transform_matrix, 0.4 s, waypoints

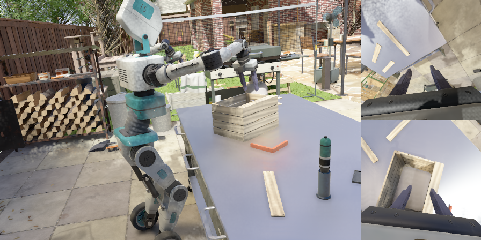R 559 -334 1013, 29 7 -95, 33 -94 3, 62. L 491 373 1058, 49 8 -86, -57 78 -25, 62. Base. Camera -510 -1677 1380, 40 87 -29, 89 -44 -11
right matrix: 0.897 0.332 0.291 0.559 0.326 -0.943 0.069 -0.334 0.297 0.033 -0.954 1.013; gripper: 0.062
left matrix: -0.653 -0.573 0.495 0.491 -0.620 0.780 0.084 0.373 -0.434 -0.252 -0.865 1.058; gripper: 0.062
base: 0.000 0.000 0.000

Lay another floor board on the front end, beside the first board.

right matrix: 0.823 0.568 0.002 0.500 0.568 -0.823 0.003 -0.235 0.003 -0.002 -1.000 1.038
base: 0.000 0.000 -0.001
